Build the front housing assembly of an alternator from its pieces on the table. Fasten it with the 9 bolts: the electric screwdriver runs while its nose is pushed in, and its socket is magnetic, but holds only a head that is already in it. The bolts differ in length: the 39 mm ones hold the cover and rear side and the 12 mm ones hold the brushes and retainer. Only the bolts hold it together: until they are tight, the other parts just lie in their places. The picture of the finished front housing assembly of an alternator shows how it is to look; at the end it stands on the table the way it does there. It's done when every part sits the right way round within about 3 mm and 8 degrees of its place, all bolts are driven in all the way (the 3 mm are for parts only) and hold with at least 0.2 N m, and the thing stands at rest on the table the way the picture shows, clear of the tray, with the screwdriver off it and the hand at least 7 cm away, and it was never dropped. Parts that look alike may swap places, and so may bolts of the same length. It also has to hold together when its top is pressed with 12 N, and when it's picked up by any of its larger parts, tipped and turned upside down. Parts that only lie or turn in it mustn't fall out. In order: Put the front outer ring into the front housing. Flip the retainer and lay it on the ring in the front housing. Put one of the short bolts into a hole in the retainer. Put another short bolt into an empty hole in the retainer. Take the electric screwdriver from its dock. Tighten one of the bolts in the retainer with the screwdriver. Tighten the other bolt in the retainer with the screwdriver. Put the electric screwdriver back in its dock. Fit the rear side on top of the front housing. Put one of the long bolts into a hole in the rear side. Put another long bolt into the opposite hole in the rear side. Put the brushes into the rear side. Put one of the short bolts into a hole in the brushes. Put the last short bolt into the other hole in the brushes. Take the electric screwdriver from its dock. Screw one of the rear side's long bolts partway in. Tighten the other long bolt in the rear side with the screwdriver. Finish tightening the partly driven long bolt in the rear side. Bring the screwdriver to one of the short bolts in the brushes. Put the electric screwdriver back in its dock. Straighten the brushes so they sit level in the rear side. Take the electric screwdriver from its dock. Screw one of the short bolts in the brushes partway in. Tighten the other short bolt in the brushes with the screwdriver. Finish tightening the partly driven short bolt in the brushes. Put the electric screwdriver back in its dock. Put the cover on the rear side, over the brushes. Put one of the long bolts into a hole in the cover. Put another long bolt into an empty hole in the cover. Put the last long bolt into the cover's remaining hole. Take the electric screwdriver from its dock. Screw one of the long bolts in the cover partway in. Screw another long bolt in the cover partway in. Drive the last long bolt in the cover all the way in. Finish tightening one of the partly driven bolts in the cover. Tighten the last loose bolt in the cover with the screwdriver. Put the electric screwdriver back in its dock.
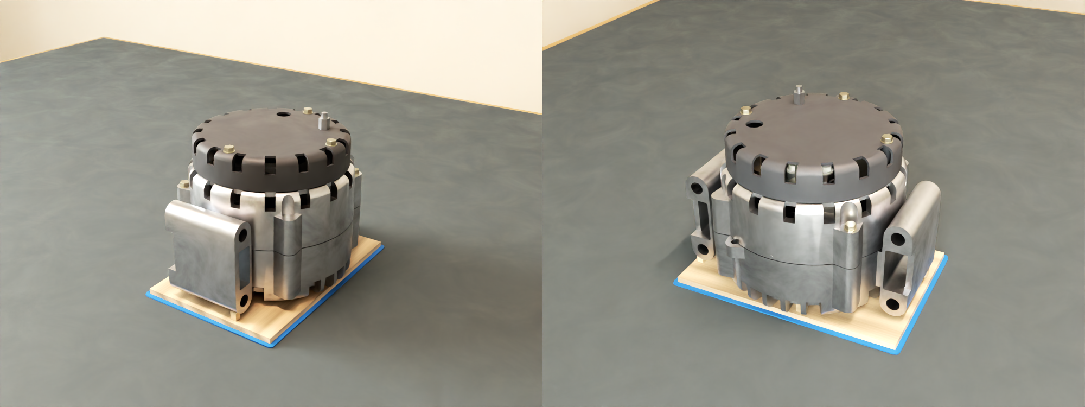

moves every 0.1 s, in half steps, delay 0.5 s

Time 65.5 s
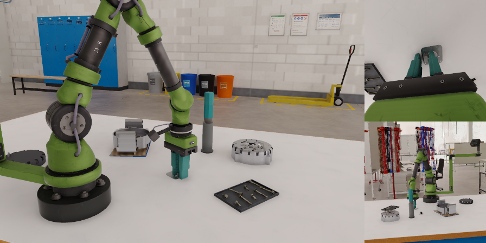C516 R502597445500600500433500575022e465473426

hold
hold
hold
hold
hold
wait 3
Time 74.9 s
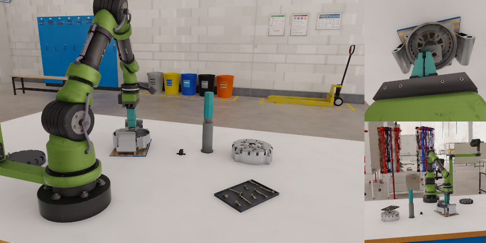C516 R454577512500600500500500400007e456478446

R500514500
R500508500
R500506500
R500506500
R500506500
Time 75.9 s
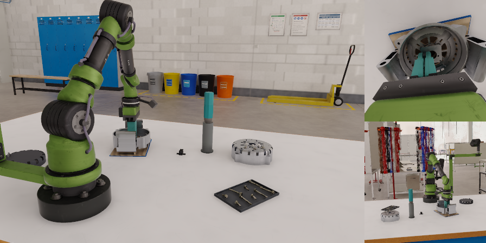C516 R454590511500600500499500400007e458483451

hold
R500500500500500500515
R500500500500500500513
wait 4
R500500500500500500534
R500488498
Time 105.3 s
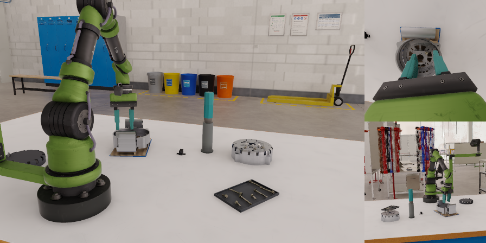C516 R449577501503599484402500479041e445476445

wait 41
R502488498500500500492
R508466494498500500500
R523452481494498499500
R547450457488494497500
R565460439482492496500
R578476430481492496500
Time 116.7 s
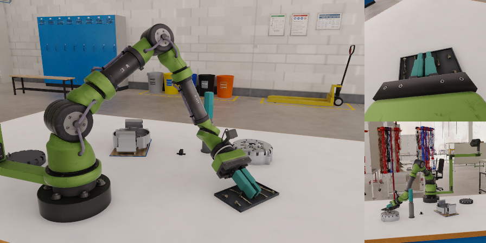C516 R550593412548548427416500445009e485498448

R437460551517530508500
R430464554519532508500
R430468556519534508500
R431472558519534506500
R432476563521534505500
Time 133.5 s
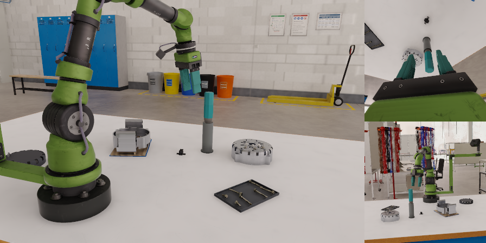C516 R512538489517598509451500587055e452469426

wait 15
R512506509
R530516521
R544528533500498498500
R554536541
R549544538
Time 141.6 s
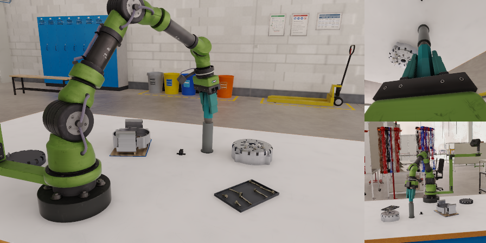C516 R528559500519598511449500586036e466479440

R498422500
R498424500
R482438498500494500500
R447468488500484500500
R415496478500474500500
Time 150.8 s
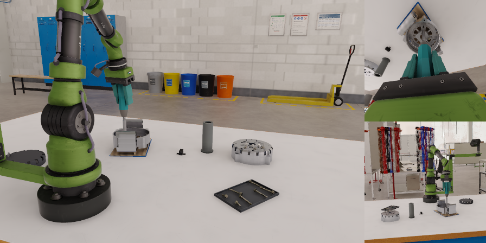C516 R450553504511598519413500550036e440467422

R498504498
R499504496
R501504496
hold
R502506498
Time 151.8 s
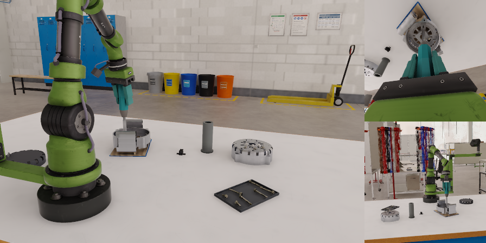C516 R450553504511597520413500550036e440467421

hold
hold
R500506498
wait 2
R500502498
R500498498
R500494498
R500492498
R500490500
hold
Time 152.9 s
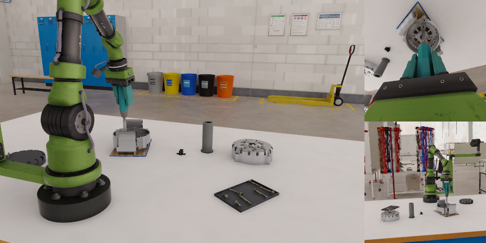C516 R450554504511598519413500550036e440467422

hold
hold
hold
R500492498
R502478490
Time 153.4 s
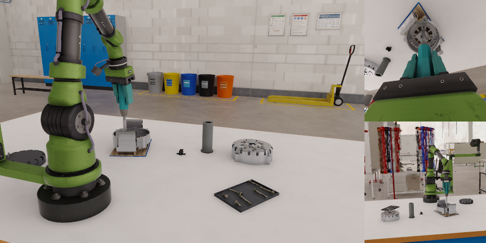C516 R450552504511598518413500550036e440467421

R503472480
R503486470
R503502470
R502504484
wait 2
R500498500
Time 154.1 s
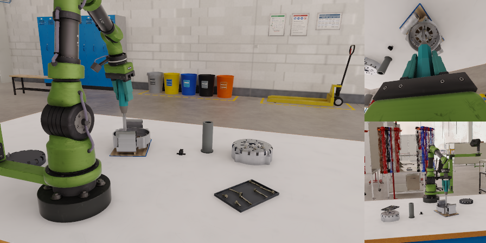C516 R450549502511598519413500550036e439466418

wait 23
R499498504
R497500514
R497502524
R498502528
R499504524
R498506518
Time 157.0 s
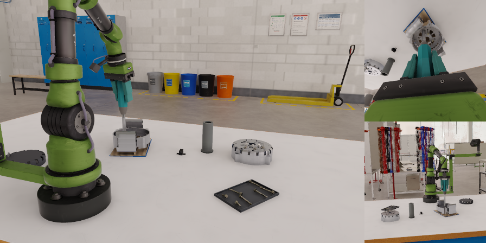C516 R451549498511598518413500550036e438466415

R497510512
R499508506
R500506502
hold
hold
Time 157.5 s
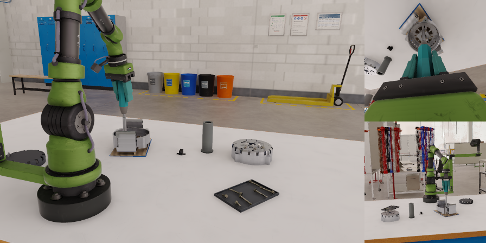C516 R450550503511598518413500550036e440467420

hold
hold
hold
R500500500
R500504498
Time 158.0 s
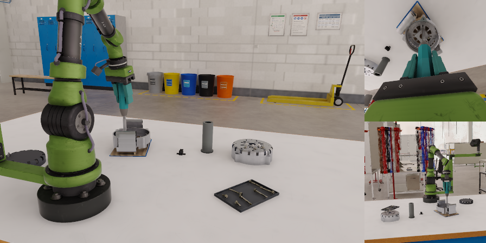C516 R450552505511598518413500550036e440467422

R500504498
hold
R500500498
R501500496
R501500496
R501500496
R501500496
R501500494
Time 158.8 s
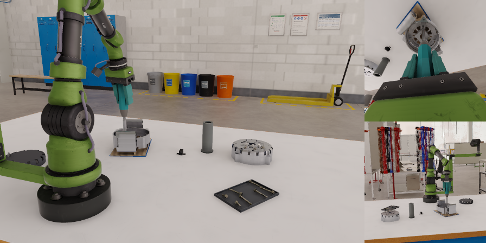C516 R450553505511598518413500550036e440467423

hold
R501502496
R500502498
R502504500
R502504502
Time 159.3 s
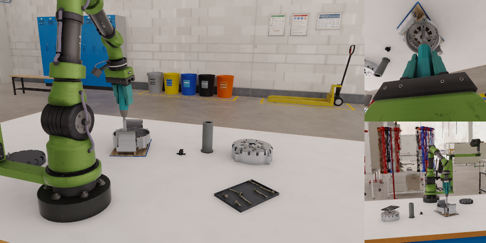C516 R450553504511598519413500550036e440467422

hold
R498504500
hold
R498504498
R499504496
hold
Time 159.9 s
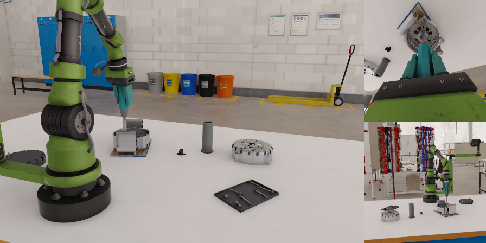C516 R450553504510598519413500550036e440467422

R500506498
R502508500
R502508500
R502508500
hold
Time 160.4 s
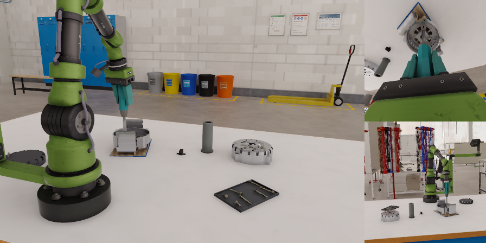C516 R450553504511597519413500550036e440467421

hold
R500506498
hold
hold
hold
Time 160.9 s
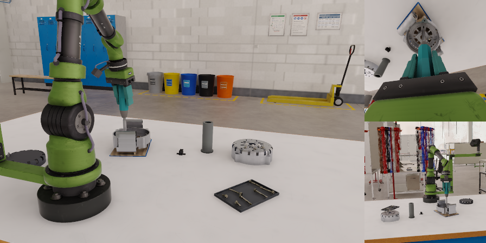C516 R450554504511598519413500550036e440467422

hold
hold
R500508500
R500510500
R500512500
R500514500
hold
R503512497
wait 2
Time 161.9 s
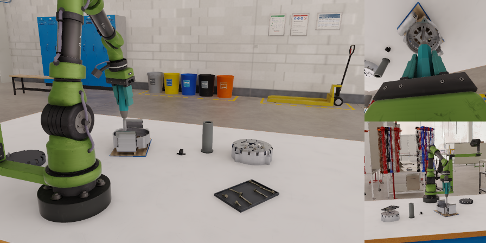C516 R450554504511598519413500550036e440467422

hold
hold
hold
hold
hold
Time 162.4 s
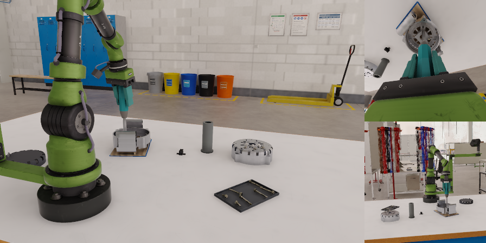C516 R450554504510597520413499550036e440467422

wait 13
R501510496
R499510496
R499510494
hold
R503510495
hold
R505510497
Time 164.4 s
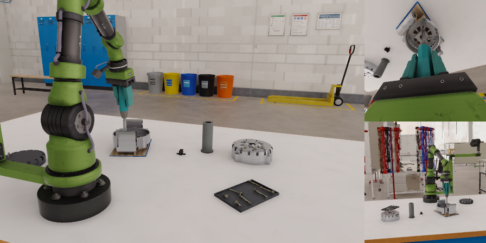C516 R450554504510597520413499550036e440467422

R504510499
hold
R502510500
R500510502
hold
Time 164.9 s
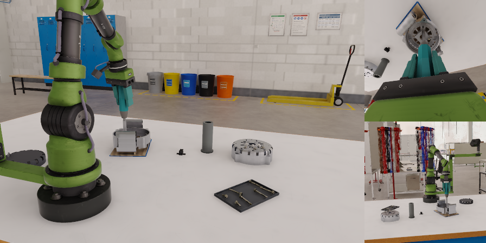C516 R450554504510597520413499550036e440467421

R498510500
hold
R497510497
R497510495
R497510493
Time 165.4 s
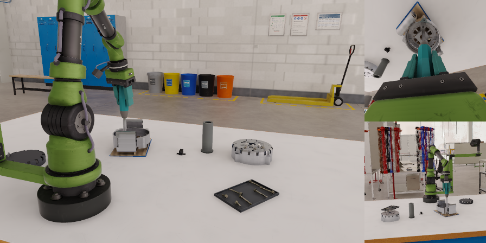C516 R450554505510598519413499550036e440467422

R500508492
R501508494
R503510495
R503510497
R502510498
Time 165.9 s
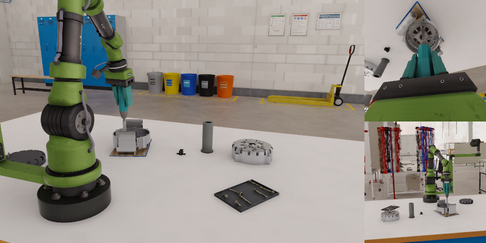C516 R450554505511597520413500550036e440467422

hold
hold
R501510496
hold
hold
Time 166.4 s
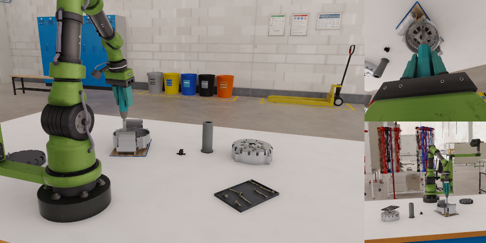C516 R450554504510597520413499550036e440467422

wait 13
R499508494
R500508492
R500508492
R502510492
R504510493
R507508495
R506508499
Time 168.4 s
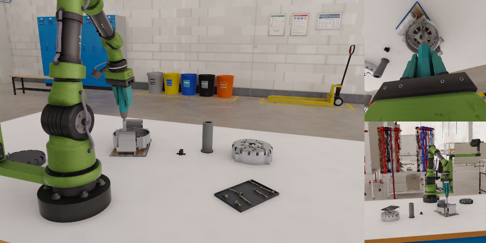C516 R450554504511597520413499550036e440467422

R505508503
R503508503
R501508504
R499508504
R498508502
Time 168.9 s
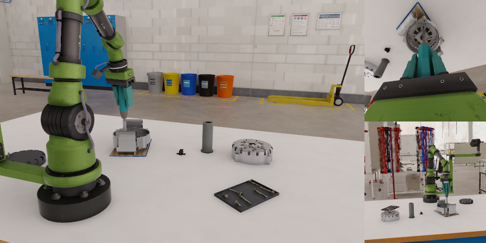C516 R450554504510597520413498550036e440467421

R496508499
R494508499
R495508497
R497508495
R497508493
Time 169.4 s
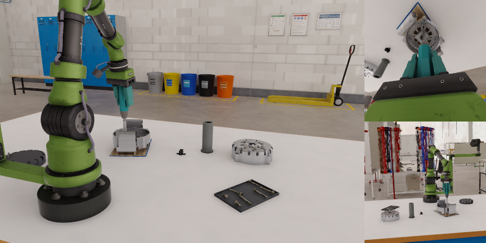C516 R450555505510598518413500550036e441467423

R501508494
hold
R502510498
R502510500
hold
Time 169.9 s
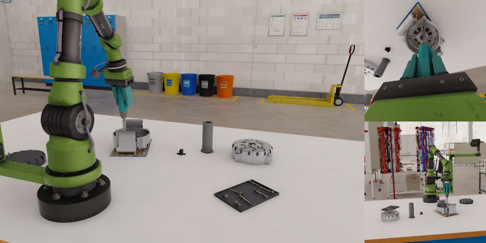C516 R450554504512597519413500550036e440467422

R500510498
hold
hold
hold
hold
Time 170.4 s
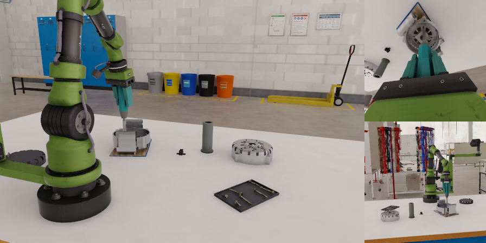C516 R450554504511598519413500550036e440467422

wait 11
R498510498
R497508497
R497508495
R497510493
R502510492
R505510495
R507508497
R508508500
R506510501
R505510505
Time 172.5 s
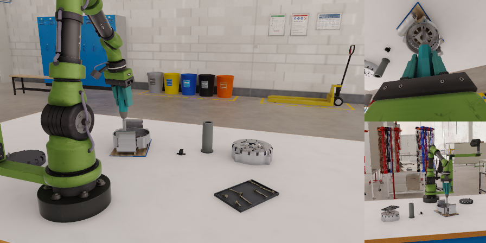C516 R450554504511597520413500550036e440467421

R501508506
R499508506
R497508503
R494508501
R492508498
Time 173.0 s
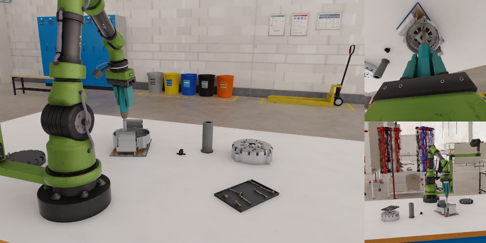C516 R451555504509598519413499550036e440467422

R493508496
R495508495
R495508493
R499508494
R501508494
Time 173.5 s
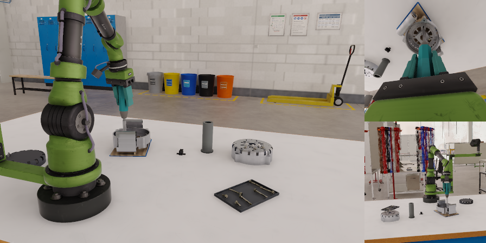C516 R450555505511598518413501550036e441467423

R502510498
R502510500
R502510500
hold
hold
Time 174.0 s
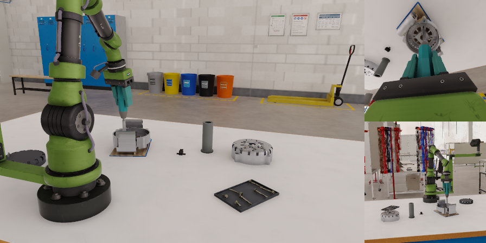C516 R450554504512597520413500550036e440467421

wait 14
R498510498
hold
R498508498
R499508496
R501510494
R505510495
R505508497
R504508499
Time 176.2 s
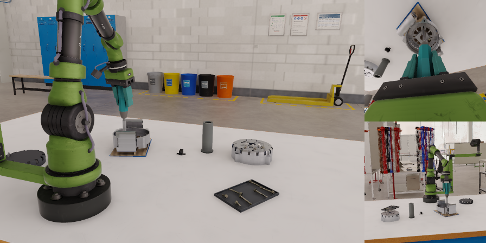C516 R450554504511598519413500550036e440467422

R504508501
R503508503
R502508502
R499508504
R497508503
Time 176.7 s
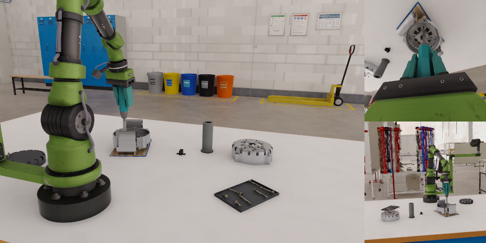C516 R450554504510598520413499550036e440467421

R496508501
R494508499
hold
R497508497
R497508495
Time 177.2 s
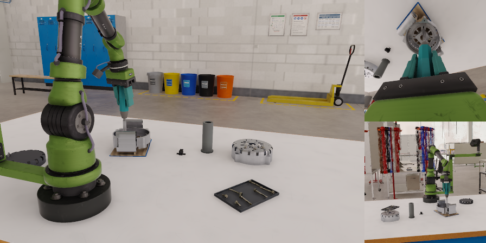C516 R450555504510598518413500550036e441467423

R497508493
R501508494
R500508498
R502508500
R500510500
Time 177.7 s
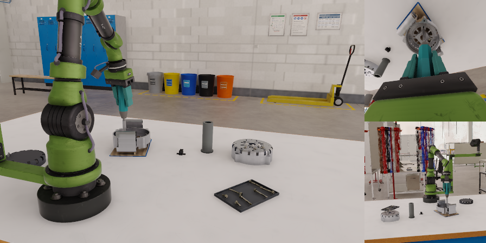C516 R450555504512598519413501550036e440467422

hold
hold
hold
hold
hold
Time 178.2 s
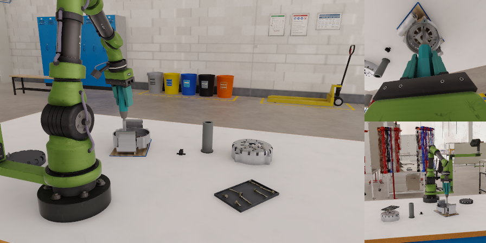C516 R450554504511598519413500550036e440467422

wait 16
R500504500
R500500500
R500498500
R500498498
hold
R500502500
hold
hold
